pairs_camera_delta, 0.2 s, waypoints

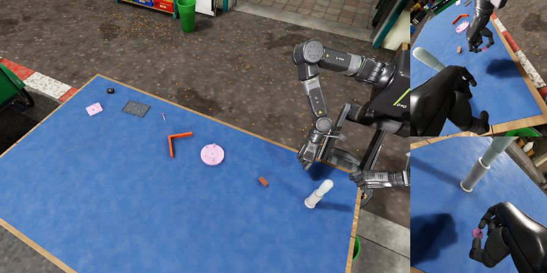R 482 133 1145, 1 58 82, -45 73 -51, 11, tips 17 28 107, 18 64 108, 6 45 63, -10 43 56, -22 42 51. L 665 194 1013, 6 46 89, 95 23 -19, 36, tips 15 -11 113, 15 -83 114, 6 -43 74, -10 -40 66, -21 -39 59. Base. Camera 1065, -1 -59 -81

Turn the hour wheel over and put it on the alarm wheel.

R: position x=-1 y=+0 z=+1 rotation rx=+0.0 ry=+0.1 rz=-0.1 grip=-11 thumb thumb_x=+0 thumb_y=+5 thumb_z=-3 index index_x=+1 index_y=-6 index_z=-2 middle middle_x=+0 middle_y=+0 middle_z=+1 ring ring_x=+0 ring_y=+0 ring_z=+0 little little_x=+0 little_y=+0 little_z=+0 | L: position x=-1 y=+0 z=+0 rotation rx=+0.0 ry=+0.1 rz=+0.0 grip=-1 thumb thumb_x=+0 thumb_y=-1 thumb_z=+0 index index_x=+0 index_y=+1 index_z=+0 middle middle_x=+0 middle_y=+0 middle_z=+0 ring ring_x=+0 ring_y=+0 ring_z=+0 little little_x=+0 little_y=+0 little_z=-1 | base forward=+0 left=-39 turn_left=+0.0
